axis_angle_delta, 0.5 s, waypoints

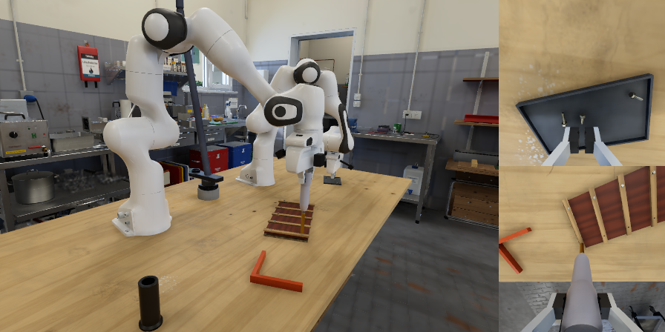R 531 -109 217, 2 0 -100, 0 100 0, 34. L 349 660 29, 0 0 -100, 14 -99 0, 6. Camera 904 -931 464, -57 79 -23, 81 59 2

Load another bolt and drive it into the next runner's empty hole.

right position: -0.1 0.0 -0.7; rotation: -0.89 0.43 0.16 0.1; gripper: 2.5
left position: 0.0 0.1 -1.2; rotation: -0.01 0.00 -1.00 4.6; gripper: 0.8
